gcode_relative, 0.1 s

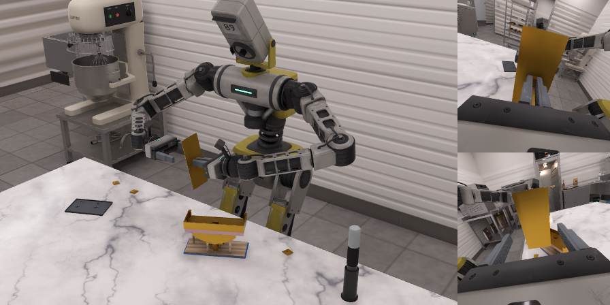R 410 -34 256, 0 100 0, 100 0 0, 92. L 414 42 250, 0 -99 -17, -100 -1 7, 7. Base. Camera 1642 1181 1031, -71 -58 -41, -63 78 -2

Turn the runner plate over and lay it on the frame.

T1 G91 G1 X0.2 Y-0.2 Z0.5
T2 G91 G1 X1.9 Y9.5 Z-1.1 A6.2 B1.7 C0.9 S0.5
